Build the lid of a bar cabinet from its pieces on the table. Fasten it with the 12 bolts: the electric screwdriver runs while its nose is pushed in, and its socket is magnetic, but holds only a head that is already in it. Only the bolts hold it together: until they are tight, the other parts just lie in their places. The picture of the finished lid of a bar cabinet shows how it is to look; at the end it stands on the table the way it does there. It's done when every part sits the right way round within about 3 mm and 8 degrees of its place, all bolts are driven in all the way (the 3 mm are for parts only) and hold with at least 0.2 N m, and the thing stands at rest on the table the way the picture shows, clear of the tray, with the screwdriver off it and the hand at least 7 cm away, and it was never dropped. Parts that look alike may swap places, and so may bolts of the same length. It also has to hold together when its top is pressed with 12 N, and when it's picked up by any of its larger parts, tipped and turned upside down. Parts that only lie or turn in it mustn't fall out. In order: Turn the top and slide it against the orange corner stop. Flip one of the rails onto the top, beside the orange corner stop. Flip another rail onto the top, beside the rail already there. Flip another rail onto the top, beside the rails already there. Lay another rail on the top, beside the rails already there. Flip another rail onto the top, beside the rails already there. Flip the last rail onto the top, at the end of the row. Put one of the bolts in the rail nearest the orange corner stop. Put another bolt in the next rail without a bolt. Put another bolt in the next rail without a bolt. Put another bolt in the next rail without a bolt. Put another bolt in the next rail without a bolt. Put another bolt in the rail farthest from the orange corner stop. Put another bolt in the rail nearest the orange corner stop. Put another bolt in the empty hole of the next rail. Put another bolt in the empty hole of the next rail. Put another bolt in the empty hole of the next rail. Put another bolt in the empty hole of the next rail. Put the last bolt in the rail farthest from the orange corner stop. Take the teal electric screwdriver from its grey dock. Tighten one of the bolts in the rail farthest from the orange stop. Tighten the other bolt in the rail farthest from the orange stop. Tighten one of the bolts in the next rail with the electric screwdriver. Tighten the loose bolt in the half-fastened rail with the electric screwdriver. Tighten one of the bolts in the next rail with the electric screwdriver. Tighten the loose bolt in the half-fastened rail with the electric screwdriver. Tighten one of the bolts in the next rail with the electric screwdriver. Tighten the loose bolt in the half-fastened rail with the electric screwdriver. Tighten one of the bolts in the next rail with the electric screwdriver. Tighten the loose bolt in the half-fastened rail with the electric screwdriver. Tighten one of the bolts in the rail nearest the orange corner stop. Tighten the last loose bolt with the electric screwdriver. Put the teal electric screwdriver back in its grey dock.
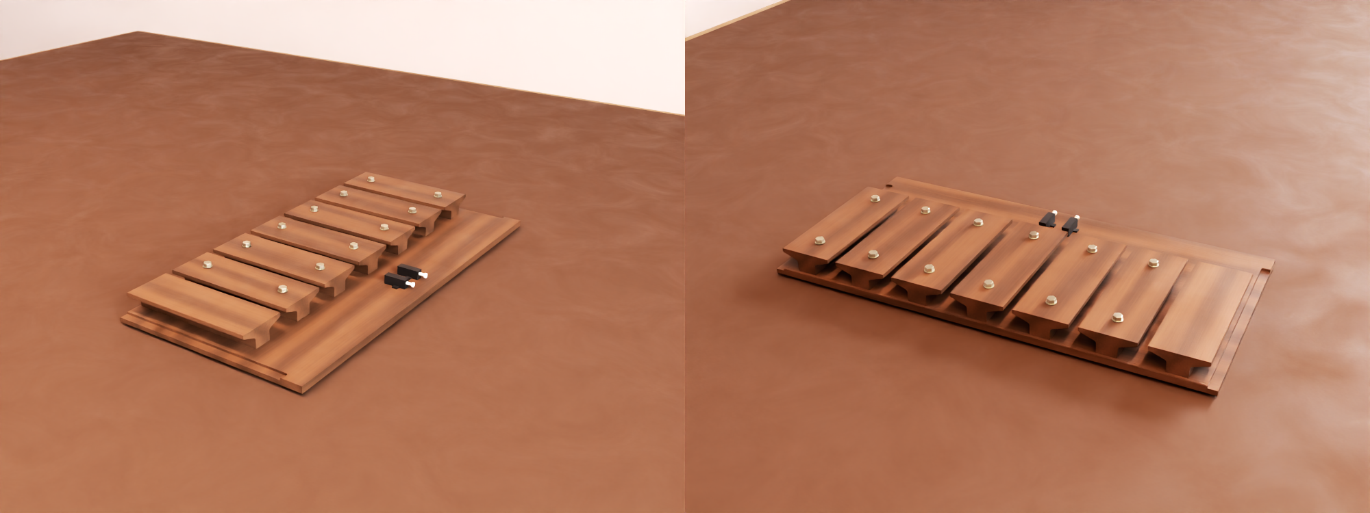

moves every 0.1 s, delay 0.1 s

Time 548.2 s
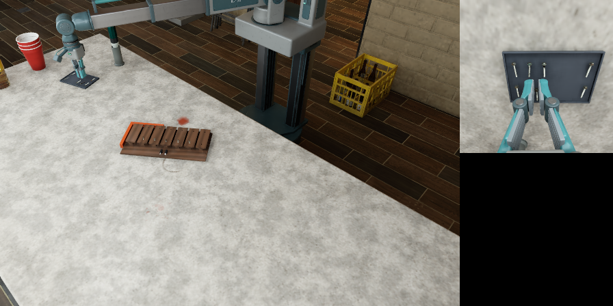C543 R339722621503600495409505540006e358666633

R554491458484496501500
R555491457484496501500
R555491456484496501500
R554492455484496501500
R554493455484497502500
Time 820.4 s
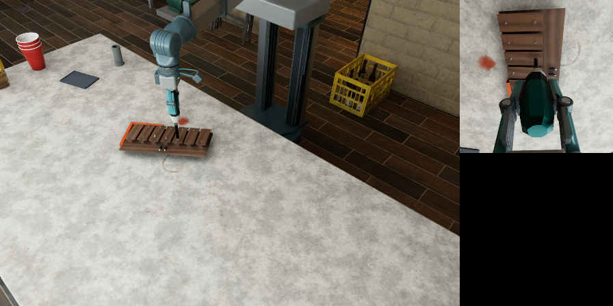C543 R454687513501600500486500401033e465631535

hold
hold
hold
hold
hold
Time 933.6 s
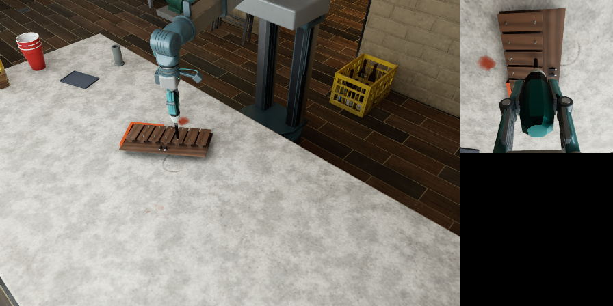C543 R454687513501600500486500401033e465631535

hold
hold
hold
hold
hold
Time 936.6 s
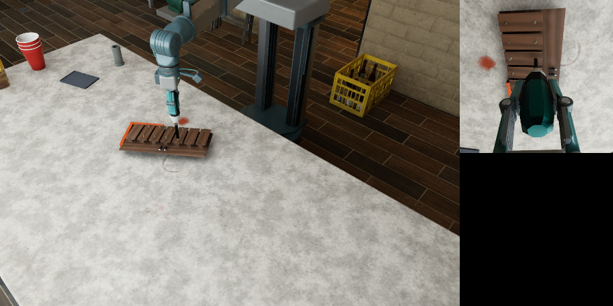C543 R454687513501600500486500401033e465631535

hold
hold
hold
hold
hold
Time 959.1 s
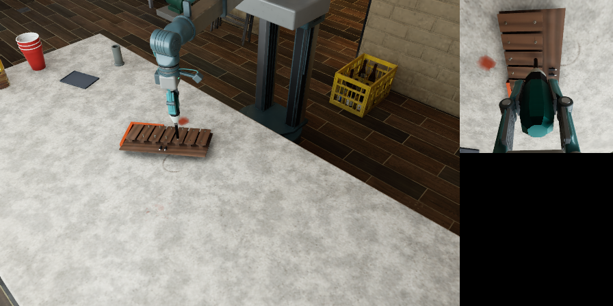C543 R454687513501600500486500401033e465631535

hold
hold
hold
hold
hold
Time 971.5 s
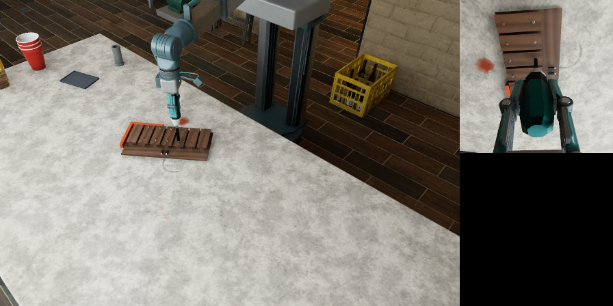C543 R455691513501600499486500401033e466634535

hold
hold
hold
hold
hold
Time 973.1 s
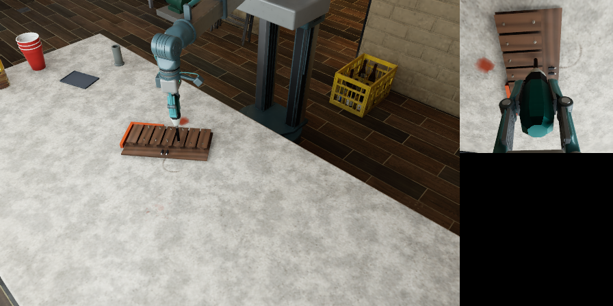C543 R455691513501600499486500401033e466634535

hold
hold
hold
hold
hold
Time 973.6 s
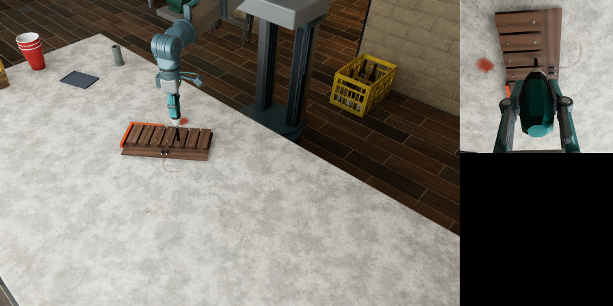C543 R455691513501600499486500401033e466634535

hold
hold
hold
hold
hold
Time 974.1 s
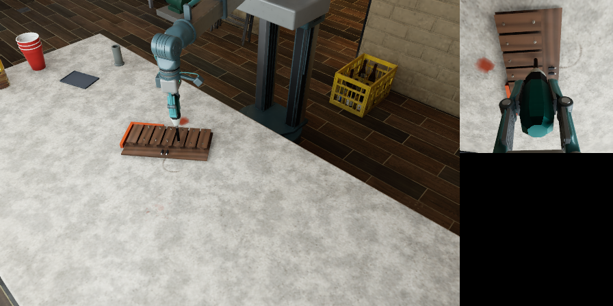C543 R455691513501600499486500401033e466634535

hold
hold
hold
hold
hold
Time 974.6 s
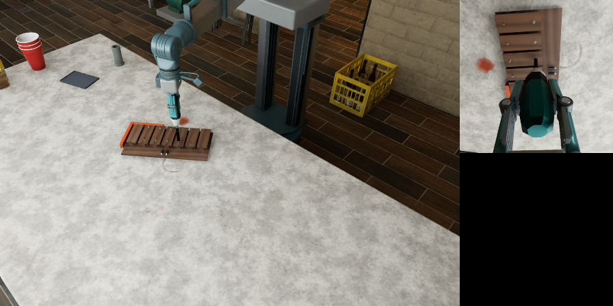C543 R455691513501600499486500401033e466634535

R501499499501500501500
R502499499
R502500499
hold
R501501500
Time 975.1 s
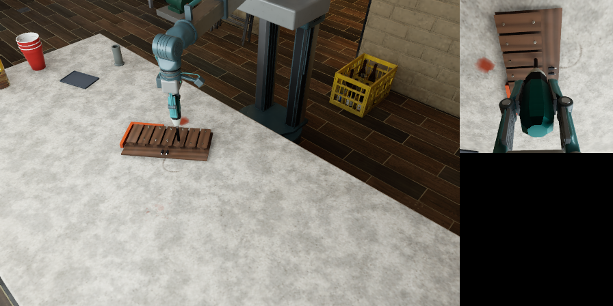C543 R455691512500600500486500401033e466634534

R500502500
R500503500
hold
R500504500
hold
R500504500
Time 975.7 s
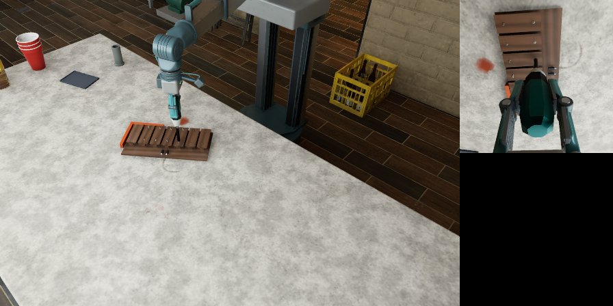C543 R455691512500600500486500401033e467634534

hold
R500504500
R500504500
R500505500
hold
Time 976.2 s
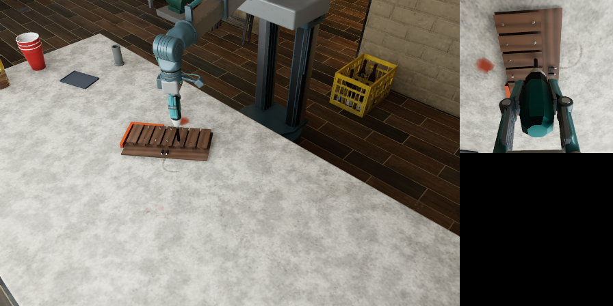C543 R455691512500600500486500401033e467635534

R500505500
R500505500
hold
R500505500
R500505500
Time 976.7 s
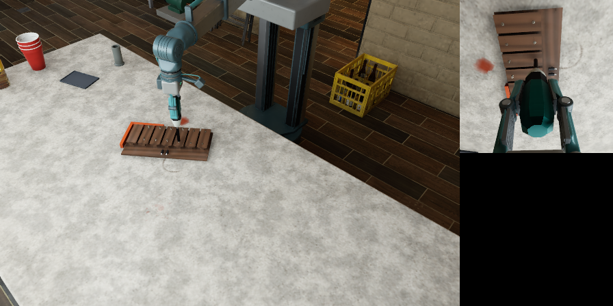C543 R455692512500600500486500401033e467635534

hold
R500506500
hold
R500506500
R500506500
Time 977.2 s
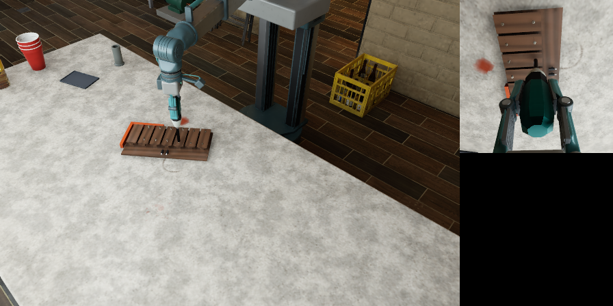C543 R455692512500600500486500401033e467635534

hold
R501507500
hold
hold
R500507500
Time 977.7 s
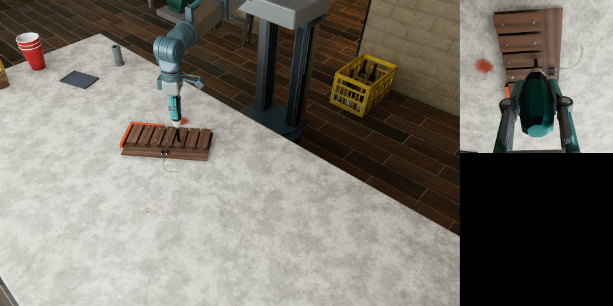C543 R456692512500600500486500401033e467636534

R500508500
hold
R500508500
hold
R500508500
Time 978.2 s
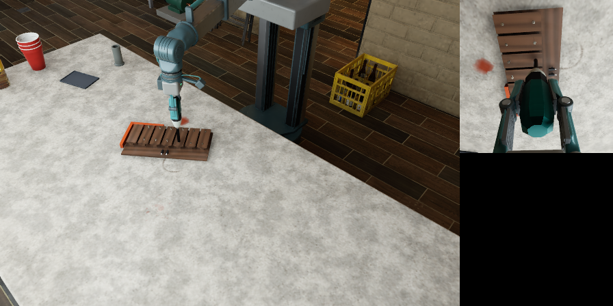C543 R456693512499600500486500401033e467636534

R500509500
hold
R501509500
R501510499
hold
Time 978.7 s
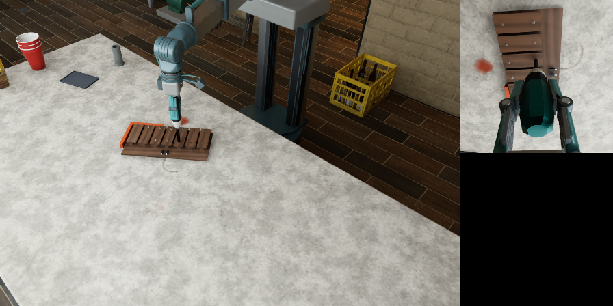C543 R456693512499600500486500401033e467636534

hold
hold
hold
R500509500
hold
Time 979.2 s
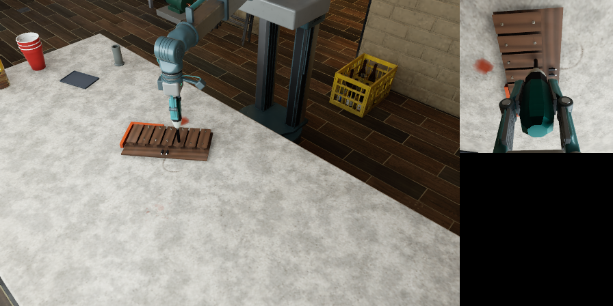C543 R456693512499600500486500401033e467636534

hold
hold
hold
hold
hold
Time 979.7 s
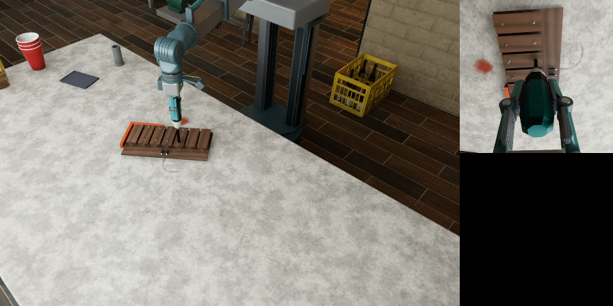C543 R456693512499600500486500401033e467636534

hold
hold
hold
hold
hold
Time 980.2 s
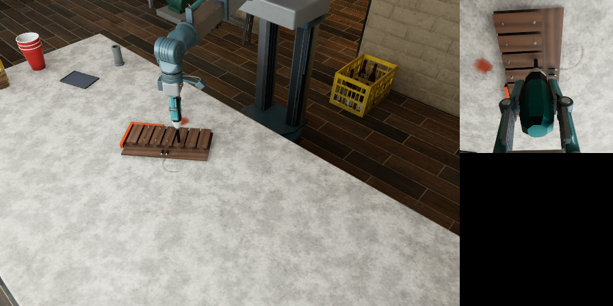C543 R456693512499600500487500401033e467636534

hold
hold
hold
hold
hold
hold
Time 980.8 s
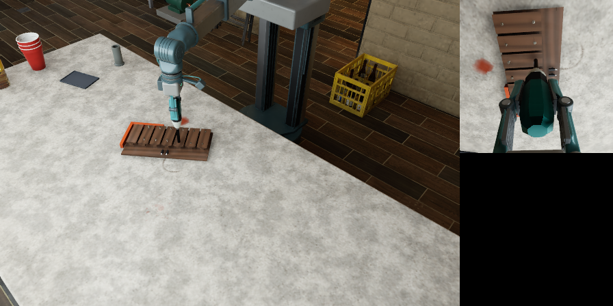C543 R456693512499600500486500401033e467636534

hold
hold
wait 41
R500503500
R499497500
R500495506495501499500
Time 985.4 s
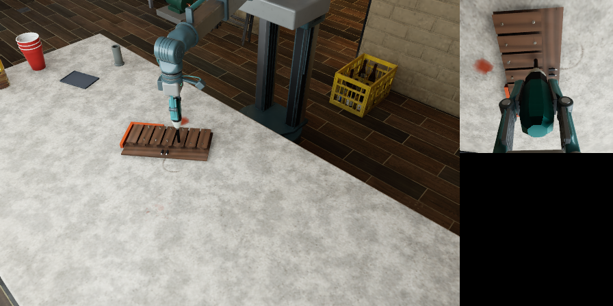C543 R456693512499600500486500401033e467636534

R501496514489501500500
R502499522483500501500
R503501527480500501500
R502502528479500501500
R502503527479500501500
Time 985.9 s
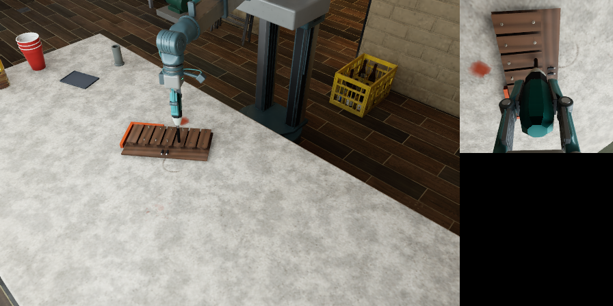C543 R456693518499599484486484402033e468636549

R502505526480500502500
R502507524480500502500
R501506519485500502500
hold
R500498504
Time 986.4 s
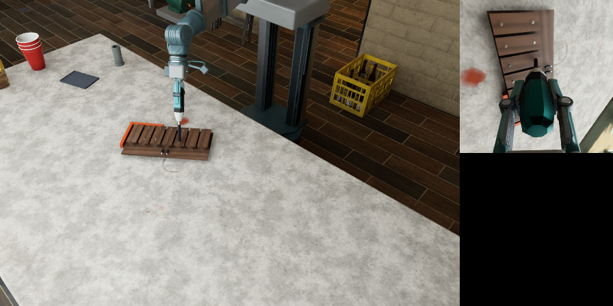C543 R457695529497589454487454412033e472643575

R500496501
hold
hold
R500499501499500500500
R500499501
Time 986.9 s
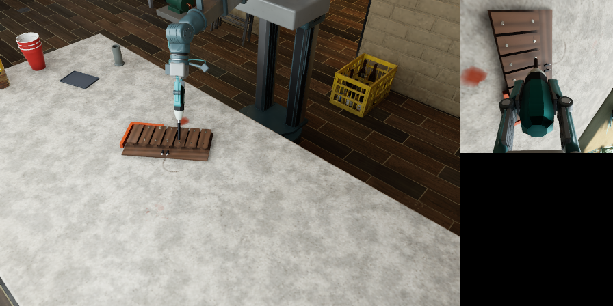C543 R457695530496588453487453413033e472643577

hold
hold
hold
hold
hold
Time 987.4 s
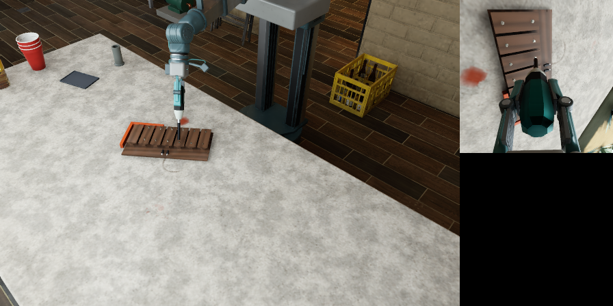C543 R457695530496588452487452413033e472643578

hold
hold
hold
hold
hold
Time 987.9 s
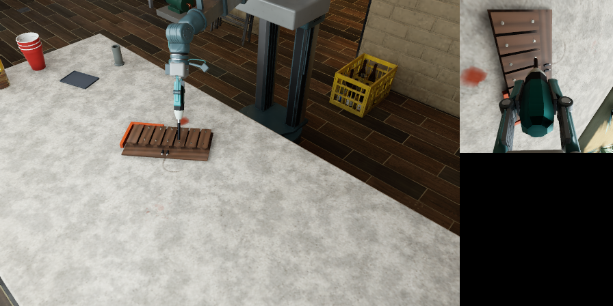C543 R457695530496588452487452413033e472643578

hold
hold
hold
hold
hold
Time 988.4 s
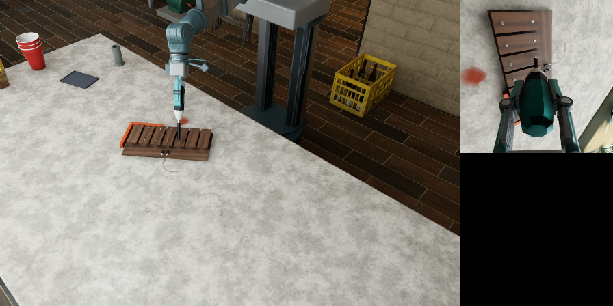C543 R457695530496588452487452413033e472643578

hold
hold
hold
hold
R500496500501500500500
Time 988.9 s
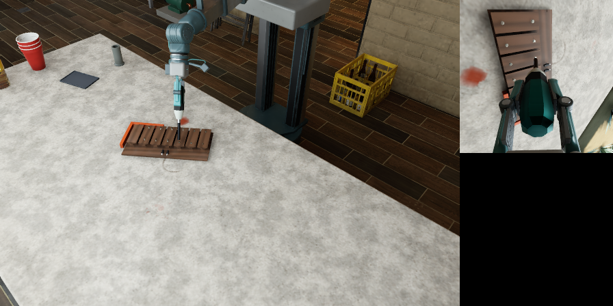C543 R457695530496588452487452413033e472643578

R500489500504500499500
R500482500508500499500
R500477500514500499500
R500477500519500499500
R501481499522500498500
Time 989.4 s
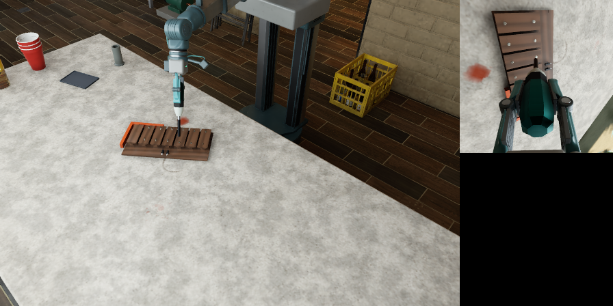C543 R457690530497591459487459410033e471638574

R501485499523500498500
R501490498523500498500
R500494499521500498500
R500500499516501499500
R500503500510501499500
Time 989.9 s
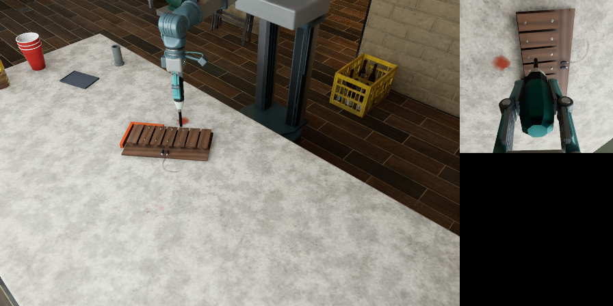C543 R457684529500600490486490401033e469628556

R501503500505500500500
hold
hold
hold
hold
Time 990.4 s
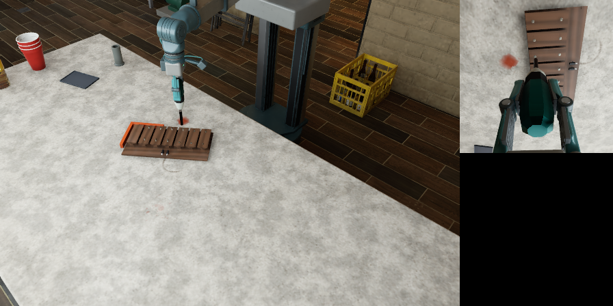C543 R457685529500600500486500401033e469629551

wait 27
R500499500
R501501500
R502504500501500500500
R503505500
R502506500
R501505500
R500505501
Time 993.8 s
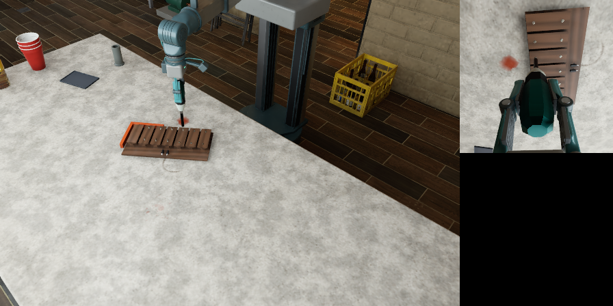C543 R458688529500600500486501401033e469631551

R500504500
R500503500
R500502500
hold
R500500500
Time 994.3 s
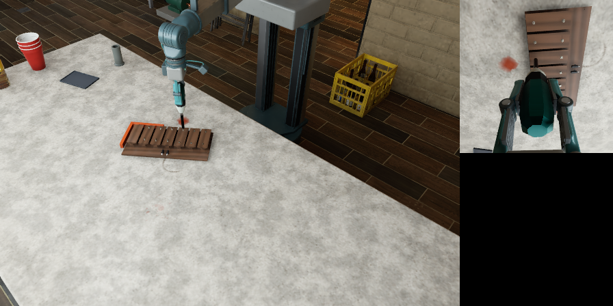C543 R458690529500600500486501401033e469633551

R500500500
R500501500
hold
R500501500
R500499500
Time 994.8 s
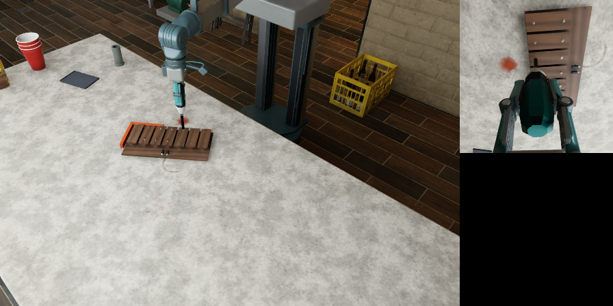C543 R458690529500600500486500401033e469633551

hold
hold
hold
hold
hold
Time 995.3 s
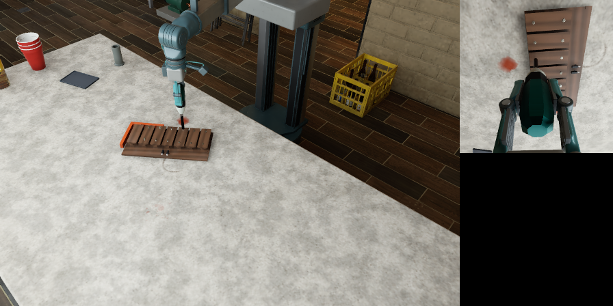C543 R458690529500600500486500401033e469633551

hold
hold
hold
hold
hold
hold
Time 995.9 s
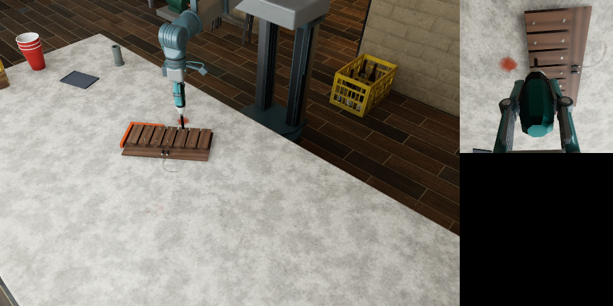C543 R458690529500600500486500401033e469633551

R500498501499500499500
R499498501
R499499501
R499500500
R500501500
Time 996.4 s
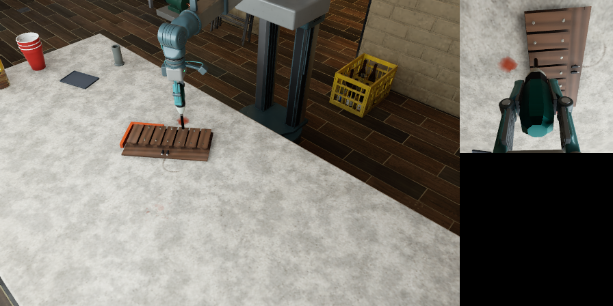C543 R458690529501600500486500401033e469633551

R500502500
R500502501
R500503500
R500504500
R500504500
